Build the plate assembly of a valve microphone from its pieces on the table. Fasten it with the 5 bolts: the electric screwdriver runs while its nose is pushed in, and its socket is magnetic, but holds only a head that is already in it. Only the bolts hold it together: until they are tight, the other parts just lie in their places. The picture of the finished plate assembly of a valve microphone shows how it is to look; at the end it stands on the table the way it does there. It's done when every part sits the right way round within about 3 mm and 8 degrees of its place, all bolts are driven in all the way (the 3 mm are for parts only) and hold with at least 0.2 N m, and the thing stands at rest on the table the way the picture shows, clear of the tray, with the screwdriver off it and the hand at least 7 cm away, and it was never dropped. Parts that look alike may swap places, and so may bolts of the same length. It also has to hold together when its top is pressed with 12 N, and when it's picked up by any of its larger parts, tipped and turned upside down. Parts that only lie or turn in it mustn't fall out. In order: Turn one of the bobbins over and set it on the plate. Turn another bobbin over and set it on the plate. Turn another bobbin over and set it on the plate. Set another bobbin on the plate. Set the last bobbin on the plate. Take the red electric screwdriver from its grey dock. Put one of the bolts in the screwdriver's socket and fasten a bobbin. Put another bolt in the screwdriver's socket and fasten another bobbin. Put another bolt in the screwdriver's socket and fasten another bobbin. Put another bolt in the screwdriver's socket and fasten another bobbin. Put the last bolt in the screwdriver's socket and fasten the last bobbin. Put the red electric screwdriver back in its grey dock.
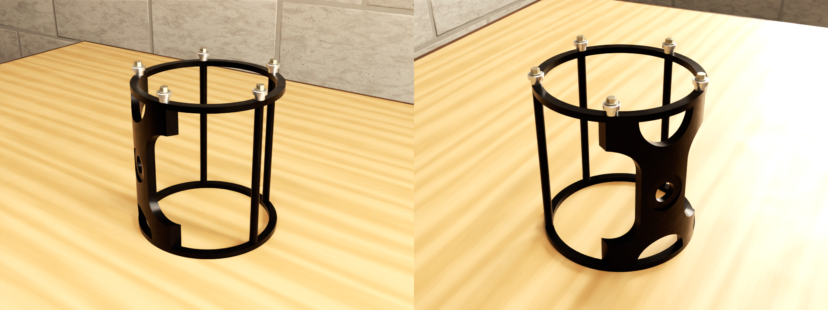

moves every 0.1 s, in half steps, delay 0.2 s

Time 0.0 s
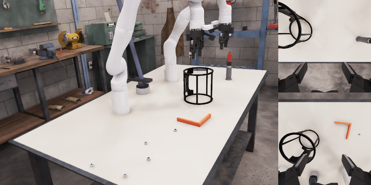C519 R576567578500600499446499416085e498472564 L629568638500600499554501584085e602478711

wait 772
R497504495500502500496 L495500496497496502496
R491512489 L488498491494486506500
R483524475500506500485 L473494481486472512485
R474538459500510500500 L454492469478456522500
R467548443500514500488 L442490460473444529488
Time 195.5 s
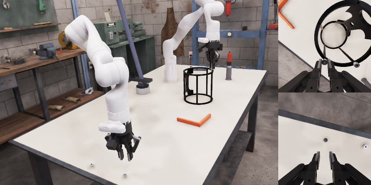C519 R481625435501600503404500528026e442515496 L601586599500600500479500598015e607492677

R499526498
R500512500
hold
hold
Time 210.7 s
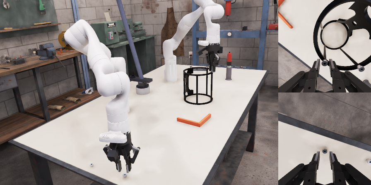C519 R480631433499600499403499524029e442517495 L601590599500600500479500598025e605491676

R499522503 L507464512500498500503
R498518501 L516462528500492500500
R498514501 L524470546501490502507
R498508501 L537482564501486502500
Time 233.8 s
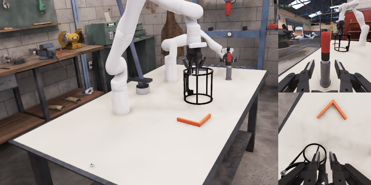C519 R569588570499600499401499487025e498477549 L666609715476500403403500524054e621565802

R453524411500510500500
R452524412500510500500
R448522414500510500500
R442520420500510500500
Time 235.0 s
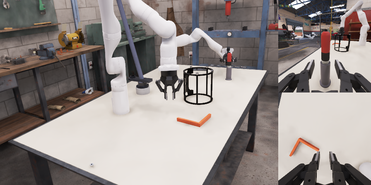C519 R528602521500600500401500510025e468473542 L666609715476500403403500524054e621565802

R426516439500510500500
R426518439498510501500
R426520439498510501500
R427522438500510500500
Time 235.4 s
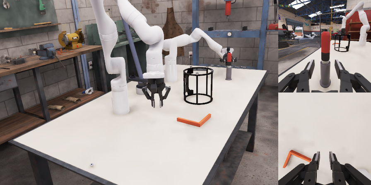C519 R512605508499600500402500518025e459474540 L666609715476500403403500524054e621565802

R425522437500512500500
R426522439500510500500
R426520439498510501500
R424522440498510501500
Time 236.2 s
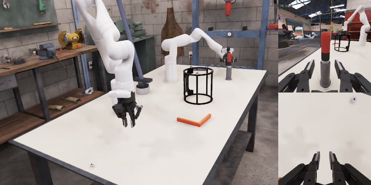C519 R479614481500600500405500532025e443482530 L666609715476500403403500524054e621565802

R423520434499510503500
R421522435498510501500
R422520437498510501500
R423518438500510500500
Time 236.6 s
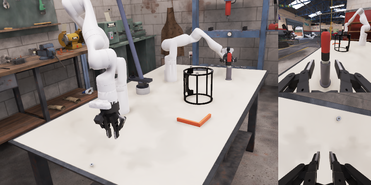C519 R462619467499600500408499540025e434489523 L666609715476500403403500524054e621565802

R431518441500510500500
R439526450500510500500
R456532461498506501500
R472534475498504501500
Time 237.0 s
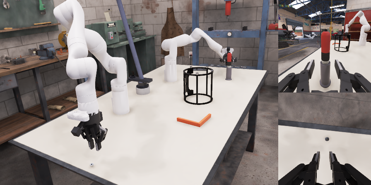C519 R447623455500600501411499546025e427497517 L666609715476500403403500524054e621565802

R490532487
R498526497
R502516499
R500506500
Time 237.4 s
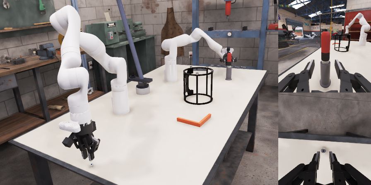C519 R443630451500600500412499548025e425502513 L666609715476500403403500524054e621565802

hold
R501500502
hold
hold
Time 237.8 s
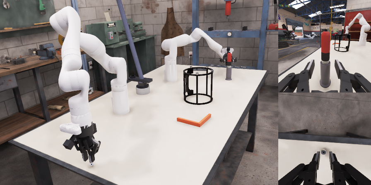C519 R443631451499600500412499548025e425503512 L666609715476500403403500524054e621565802

hold
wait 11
R500502500500500500503
R503508501500500500503
R505516504500500500503
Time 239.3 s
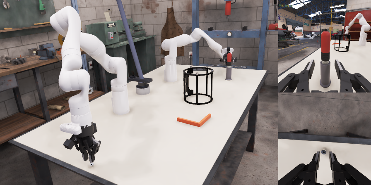C519 R443631451499600500412499548026e425502512 L666609715476500403403500524054e621565802

R506522506500500500495
R505524504
R504522502
R503518501
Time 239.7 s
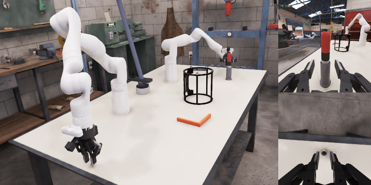C519 R444635452499600500412499548022e425504511 L666609715476500403403500524054e621565802

R500510500
hold
hold
R500500500500500500485
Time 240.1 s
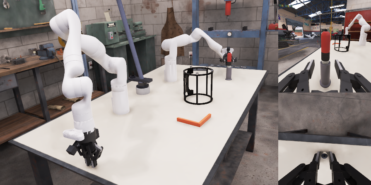C519 R445638452499600500412499548023e425505510 L666609715476500403403500524054e621565802

hold
hold
hold
hold
hold
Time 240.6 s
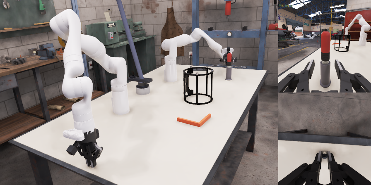C519 R445638452499600500412499548015e425505510 L666609715476500403403500524054e621565802

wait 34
R500494500
R500486500
R505472509500498500500
R512464521
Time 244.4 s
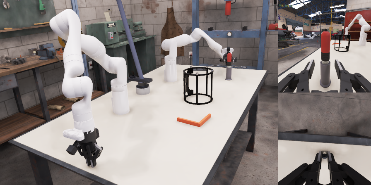C519 R445636452499600500412499548015e425505510 L666609715476500403403500524054e621565802

R527458540500496500500
R542458557500492500500
R552460569500490500500
R556464574502490499500
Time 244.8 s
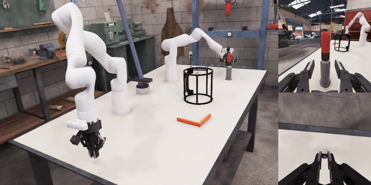C519 R450628460499600499411499545015e428496517 L666609715476500403403500524054e621565802

R560466576502490499500
R561466578500490500500e528456548
R561464578500490500500
R557464578502490499500
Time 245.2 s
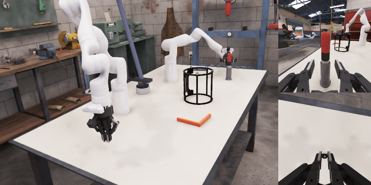C519 R463620477499600499408499538015e435485528 L666609715476500403403500524054e621565802

R556462576502488499500
R556462576502490499500
R557464575502490499500
R559466574502490499500
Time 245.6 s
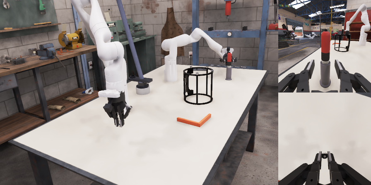C519 R475612494499600499405499531015e442476540 L666609715476500403403500524054e621565802

R560464572502490499500
R558464573502490499500
R558464573502488499500
R559464574502488499500
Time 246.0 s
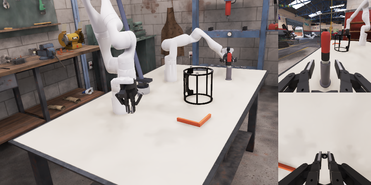C519 R488605510499600499403499524015e449470554 L666609715476500403403500524054e621565802

R559464574502490499500
R559468574502490499500
R559470574502490499500
R558474577502490499500
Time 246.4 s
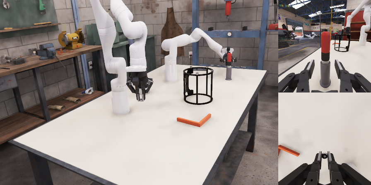C519 R501597526499600499401499515015e456466569 L666609715476500403403500524054e621565802

R558478577502490499500
R560480576502490499500
R562482580502490499500
R563484581502490499500
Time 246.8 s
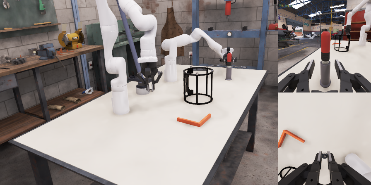C519 R513592543499600499400499508015e461465581 L666609715476500403403500524054e621565802

R561486578502490499500
R559486574502490499500e501502446
R555486572502490499500
R555488572502490499500
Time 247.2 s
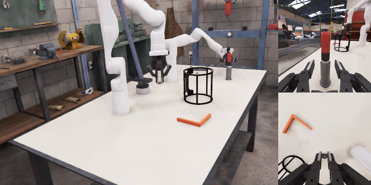C519 R526589560499600499400499501015e461465577 L666609715476500403403500524054e621565802

R555488572502490499500
R554490573500490500500
R555490575500490500500
R559488579502490499500
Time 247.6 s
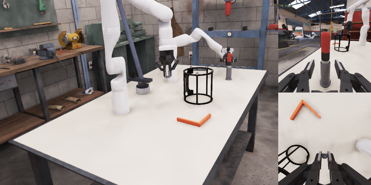C519 R537586575499600499400499494015e469467564 L666609715476501403403500524054e621565802

R560486581502490499500
R560486581499490498500
R560486581499490498500
R560488576500490500500
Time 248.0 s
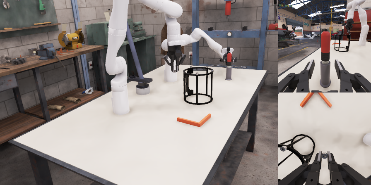C519 R550584592499600499401499487015e487471558 L666609715476501403403500524054e621565802

R556494569502490499500
R544504556502492499500
R530512540499494498500
R514522520
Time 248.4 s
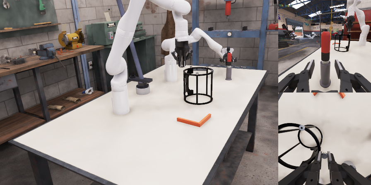C519 R562582607499600500402499480015e504476560 L666609715476501403403500524054e621565802

R504526507
R498520501
R498512501
R500506500
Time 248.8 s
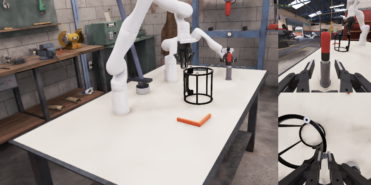C519 R564587610499600499402499479015e509478561 L666609715476500403403500524054e621565802

hold
hold
hold
hold
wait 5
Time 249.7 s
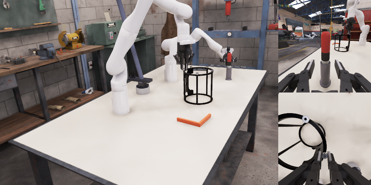C519 R564588610500600499402499479015e509478561 L666609715476500403403500524054e621565802

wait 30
R500502500
R500504500
R500506500
R500508500
R500508500
R500508500
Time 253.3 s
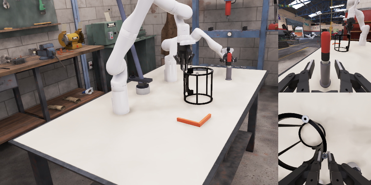C519 R564589610500600499402499479015e510478561 L666609715476500403403500524054e621565802

R498506501
R498506501
R500506500
R502508499
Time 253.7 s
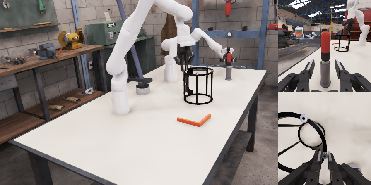C519 R564590610499600499402499479015e510479561 L666609715476500403403500524054e621565802

R502508499
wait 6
Re496494514
hold
hold
hold
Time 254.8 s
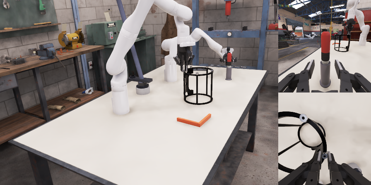C519 R564591610500600499402499479015e509478562 L666609715476500403403500524054e621565802

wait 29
R500508500
hold
hold
hold
hold
hold
hold
hold
hold
hold
hold
hold
R500508500501500502514
R500508500501500502510
R500508500500500500500
hold
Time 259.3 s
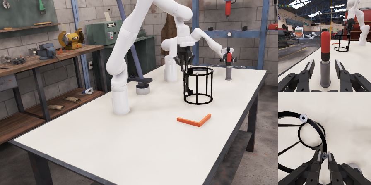C519 R564591610499600499402499479015e510478562 L666609715476500403403500524054e621565802

hold
hold
R500496500 L499500494
R500490500 L494502485
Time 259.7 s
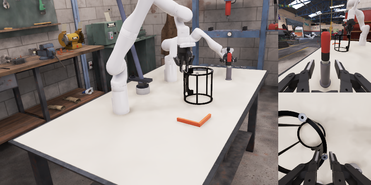C519 R564592610499600499402499479025e510478562 L666609715476500403403500524054e621565802

R501476502500496500505 L489502474500500500503
R504458502501492497500 L487502466
R508440509500480496511 L489500460500500500494
R513428515499462494500 L488502459
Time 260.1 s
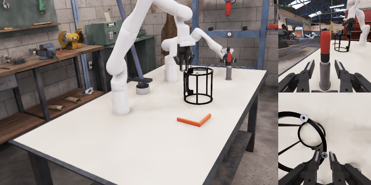C519 R564588611500600499403500477025e507477562 L665610711476500403403500524054e621564802

R519426517498448492513e494500490 L491502464500500500490
R522428518497442490500 L495500475
R521434520497440490505e507506489 L497500488
R522436522494440490500e515510487 L499500494
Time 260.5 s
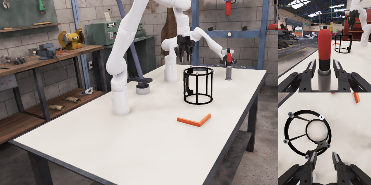C519 R567573614506600500414505449048e504476561 L662610703476500403403500524046e622564801

R523438524492440491500
R523438524491440489500e524512493 L500500500500500500460
R522438522491442489500 L500500500500500500460
R521438520491444489500 L500500500500498500490
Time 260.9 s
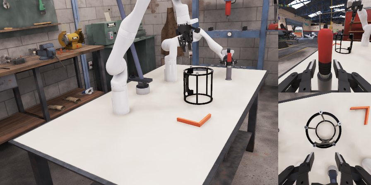C519 R571558619514599500445508417056e507478559 L662610701476500403403500524041e622564801

R524438521490444490500 L500500500500498500490
R526440522488446491500 L500500500500500500490
R527448519488454491500
R530462515492466493500e529512514
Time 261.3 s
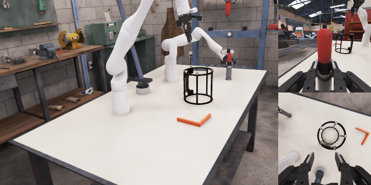C519 R576545624522598501485504401056e511479560 L662610701477500403403500523030e622563801

R528480509495480496500
R524494505
R512498505499498498500
hold
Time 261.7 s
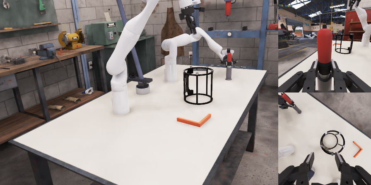C519 R581538627526597501507499400056e516481563 L662610701476500403403500524030e622563801

R502502499
hold
hold
hold
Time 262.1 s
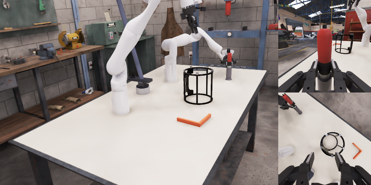C519 R582538627526596501507499400056e516481563 L662610701476500403403500524030e622563801

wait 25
L500496500
L500486500
L500468500
L500446500
L498428501
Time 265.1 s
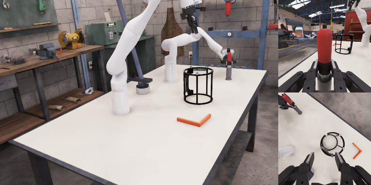C519 R582538627526596501507499400056e516481563 L662607701477500403403500523030e621561801

L498416501
L497412499
L489418488502504499500
L477430476502506499500
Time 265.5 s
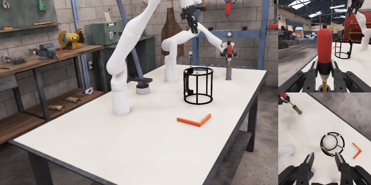C519 R582538627526596501507499400056e516481563 L662590701476501403403500524030e618549802

L463446457503512498500
L452460445505514497500
L447464436505516497500
L447468436506516499500
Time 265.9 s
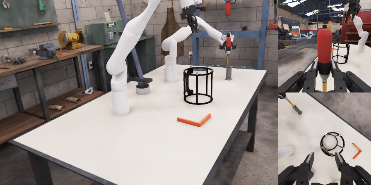C519 R582538627526597501507499400056e516481563 L654578693469504405405501531030e617536798

L444470435506520499500
L445470437503520498500
L443470438503518498500
L444468435503518501500
